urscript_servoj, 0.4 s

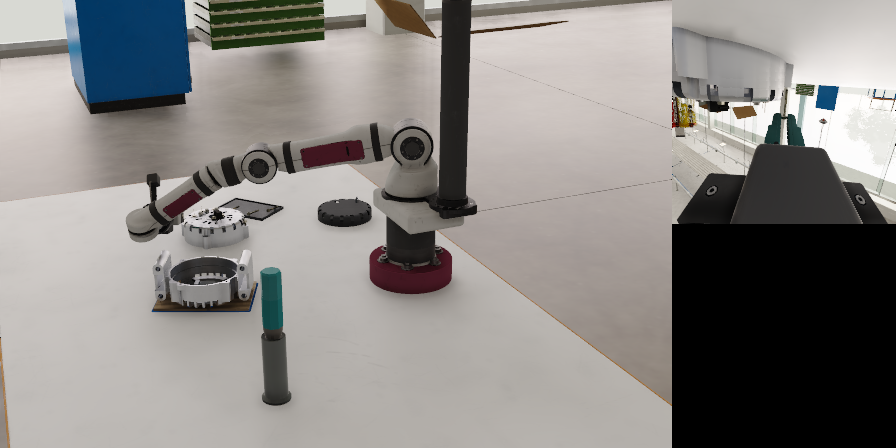R joints 23 92 32 -113 110 -91, 387 -418 838, -49 -85 -18, 87 -50 0, 8. Camera 748 1583 1561, -32 -87 -36, -93 36 -2
servoj([0.3938, 1.6003, 0.5584, -1.9738, 1.9206, -1.5951])
rq_move(229)

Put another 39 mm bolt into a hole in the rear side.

servoj([0.3940, 1.6074, 0.5506, -1.9720, 1.9207, -1.5958])
rq_move(254)
